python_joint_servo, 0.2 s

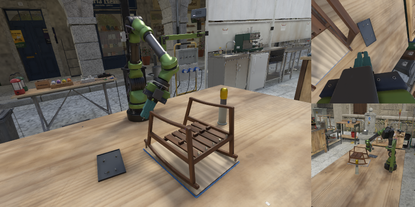R joints 6 11 11 120 -65 75 29, 330 -103 159, -2 -60 -80, -31 -76 58, 6. Camera 871 -317 416, -84 41 -35, 47 88 -9
arm.servo_j([0.098, 0.189, 0.197, 2.100, -1.137, 1.308, 0.498])
arm.gripper.move(0.006)

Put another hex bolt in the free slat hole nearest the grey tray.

arm.servo_j([0.091, 0.199, 0.198, 2.021, -1.045, 1.329, 0.665])
arm.gripper.move(0.000)
